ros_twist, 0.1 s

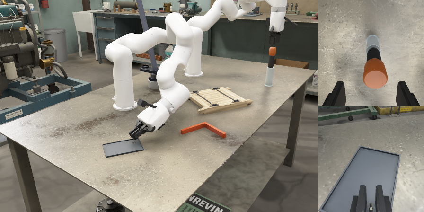R 361 -569 44, -25 -87 -43, -96 27 1, 11. L 556 384 271, 0 0 -100, -2 -100 0, 62. Camera 1088 -1303 596, -58 71 -39, 78 62 -3

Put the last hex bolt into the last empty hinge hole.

right_twist: {linear: {x: -0.005, y: 0.012, z: -0.013}, angular: {x: -0.01, y: 0.01, z: 0.26}}
right_gripper: {position: 0.009}
left_twist: {linear: {x: 0.000, y: 0.000, z: 0.000}, angular: {x: 0.00, y: 0.00, z: 0.00}}
left_gripper: {position: 0.062}
